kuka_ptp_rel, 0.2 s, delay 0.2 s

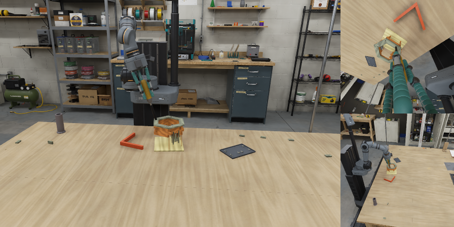R joints 28 -40 -3 114 -1 75 -8, 459 75 257, 6 33 -94, -15 -93 -33, 30. Torso joints 680. Base. Camera 1678 296 595, -94 -8 -33, -9 100 0

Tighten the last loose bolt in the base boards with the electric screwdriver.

PTP_REL {A1 0.77, A2 0.15, A3 -0.23, A4 0.13, A5 0.55, A6 0.33, A7 -1.37}
GRIP(20.2)
